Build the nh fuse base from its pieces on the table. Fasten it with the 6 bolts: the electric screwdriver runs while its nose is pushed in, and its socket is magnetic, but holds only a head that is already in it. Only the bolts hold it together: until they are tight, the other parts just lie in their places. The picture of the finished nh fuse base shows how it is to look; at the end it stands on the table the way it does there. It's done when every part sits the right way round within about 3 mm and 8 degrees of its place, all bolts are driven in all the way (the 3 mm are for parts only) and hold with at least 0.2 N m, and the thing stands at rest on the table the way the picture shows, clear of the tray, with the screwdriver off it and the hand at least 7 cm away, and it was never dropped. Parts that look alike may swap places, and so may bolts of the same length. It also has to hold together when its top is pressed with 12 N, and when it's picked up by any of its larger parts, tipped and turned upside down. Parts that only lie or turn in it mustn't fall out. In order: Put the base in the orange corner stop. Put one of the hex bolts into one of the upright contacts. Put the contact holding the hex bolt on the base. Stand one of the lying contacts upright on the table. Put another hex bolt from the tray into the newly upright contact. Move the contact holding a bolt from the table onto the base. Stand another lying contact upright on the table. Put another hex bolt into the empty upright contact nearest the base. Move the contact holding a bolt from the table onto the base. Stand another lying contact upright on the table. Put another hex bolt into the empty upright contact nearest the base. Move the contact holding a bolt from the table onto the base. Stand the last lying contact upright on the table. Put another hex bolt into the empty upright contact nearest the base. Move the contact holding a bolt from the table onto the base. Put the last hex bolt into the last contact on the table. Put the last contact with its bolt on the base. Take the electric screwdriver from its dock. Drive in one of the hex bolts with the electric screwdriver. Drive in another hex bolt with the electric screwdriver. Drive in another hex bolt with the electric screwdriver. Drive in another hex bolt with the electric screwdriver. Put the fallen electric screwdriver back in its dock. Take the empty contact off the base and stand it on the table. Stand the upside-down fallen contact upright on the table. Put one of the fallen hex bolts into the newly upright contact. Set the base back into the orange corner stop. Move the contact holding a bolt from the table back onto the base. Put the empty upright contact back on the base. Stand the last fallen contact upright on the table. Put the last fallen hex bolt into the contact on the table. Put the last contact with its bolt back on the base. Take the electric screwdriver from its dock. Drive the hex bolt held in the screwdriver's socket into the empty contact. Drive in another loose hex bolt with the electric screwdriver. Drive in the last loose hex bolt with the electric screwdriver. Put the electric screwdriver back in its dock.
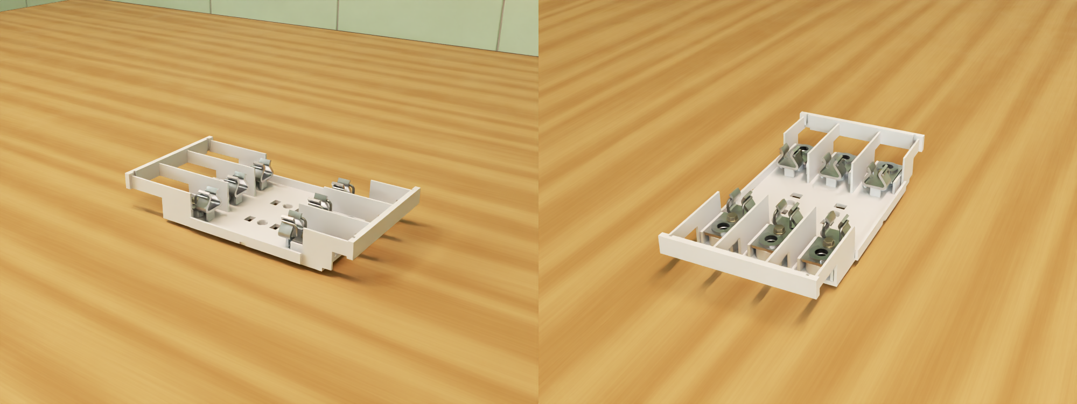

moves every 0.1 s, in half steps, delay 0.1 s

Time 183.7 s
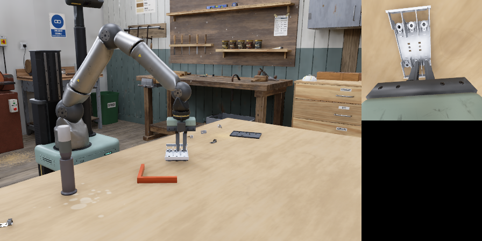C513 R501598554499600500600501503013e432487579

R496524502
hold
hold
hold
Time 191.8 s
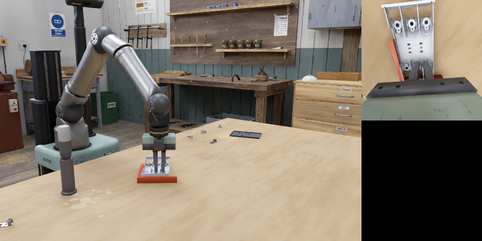C513 R482603512499600500600501503013e429491561

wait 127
R500496500
R500482500e502484502
R500466500e504466502
R500458500e504456500
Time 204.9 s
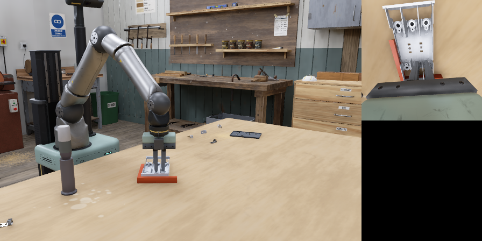C513 R483601512499600500600501503013e429489562

R500460500e502456498
R500468500e502464498
R498482500
hold
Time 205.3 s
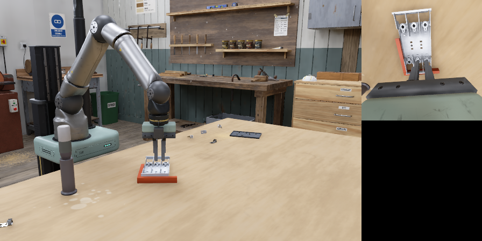C513 R483592512499600500600501503013e429480561

hold
hold
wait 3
B500501500
B500506500
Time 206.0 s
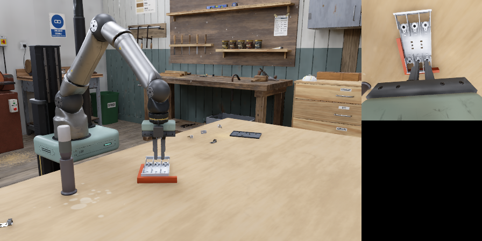C513 R482591512499600500600501503013e429479562

B500515500
B500524500
B500533500
B500541500
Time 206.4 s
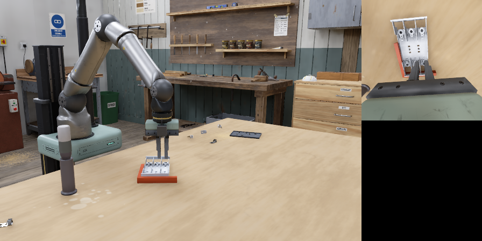C513 R486591517499600500600501503013e433479566

B500548501
B500554501
B500559500
B500563500
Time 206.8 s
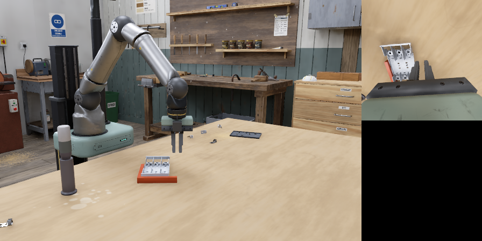C513 R499591533499600500600501503013e446479582

B500566501
B500567501
B500567500
B500566500
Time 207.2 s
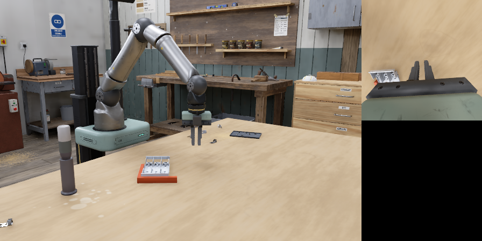C513 R518591556499600500600501503013e465479605

B500563500
B500559501
B500555501
B500549500
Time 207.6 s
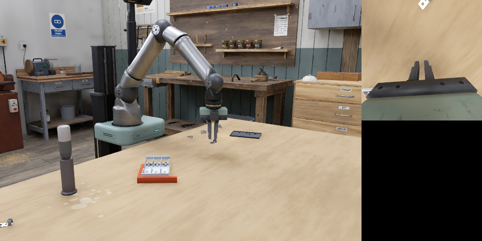C513 R536591578499600500600501503013e483479628

B500542500
B501534500
B501526500
B499517500
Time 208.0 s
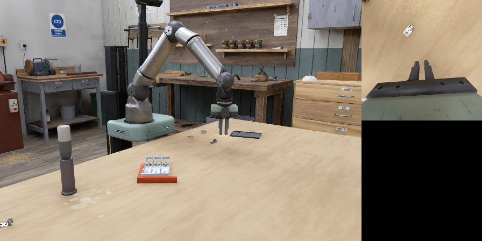C513 R549591593499600500600501503013e495479642

B499508500
hold
hold
R500500500
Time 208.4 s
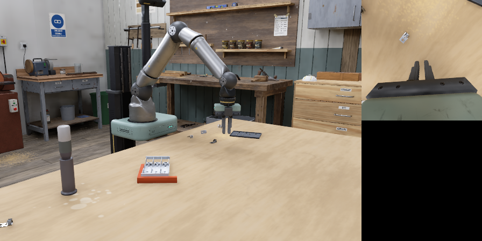C513 R551592597499600500600501503013e498479646

hold
hold
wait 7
R502500502502502500500
R513500515508510500500
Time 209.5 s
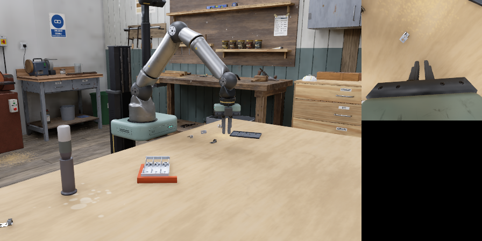C513 R551592597499600500600501503013e498479646

R525502531518518499500
R536502542526526497500
R542500548532534497500
R549500554534536494500
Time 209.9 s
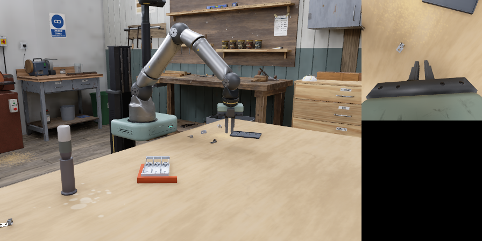C513 R556592603501599512600500490013e500482644

R551500556534536490500
R549500556533538486500
R551500556533538484500
R547500556531538483500
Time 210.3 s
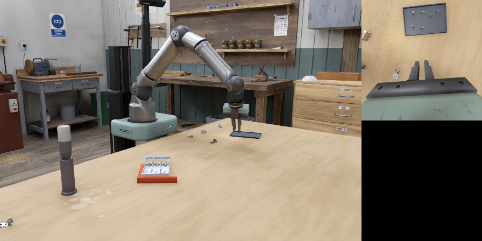C513 R567592615514593535593500462013e501485640

R545502556529538481500
R545502556529536479500
R547504558527536477500
R547504558525538475500
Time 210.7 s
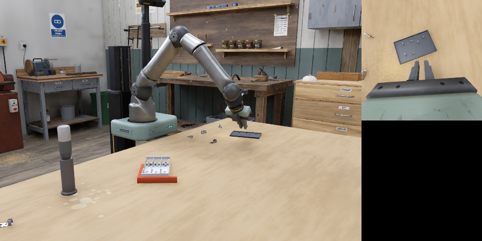C513 R578592628538579548578500438013e499485637

R545502556525538473500
R544504552521538471500
R540506550517536473500
R530514541513526479500
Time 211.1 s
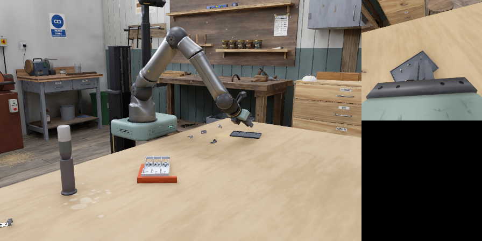C513 R588593641566559546557500418013e496487630

R519522525507518486500
R511524514504510492500
R502522506
R500516502
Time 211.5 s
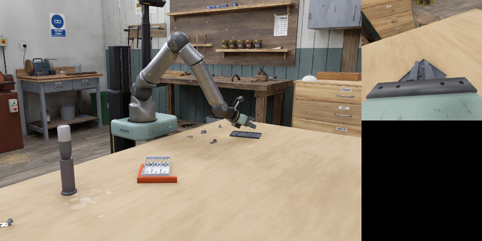C513 R593597647579548539544500410013e499494625

R500508500
R500504500
R500504498
hold
